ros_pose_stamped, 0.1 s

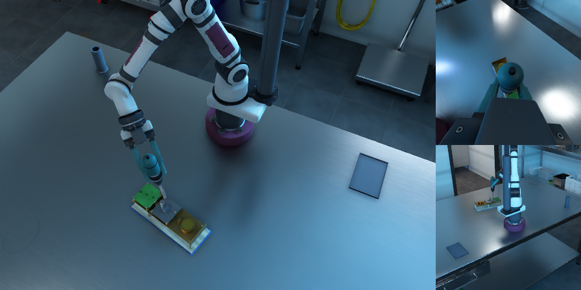R 380 -49 209, 37 55 -75, 76 -64 -9, 37. Camera 804 348 1128, -52 -25 -82, -44 90 0
pose: {position: {x: 0.3801, y: -0.0494, z: 0.2086}, orientation: {x: -0.855, y: -0.379, z: -0.300, w: 0.186}}
gripper: {position: 0.0366}

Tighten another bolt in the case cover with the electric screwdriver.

pose: {position: {x: 0.3736, y: -0.0408, z: 0.2088}, orientation: {x: -0.855, y: -0.391, z: -0.305, w: 0.153}}
gripper: {position: 0.0000}
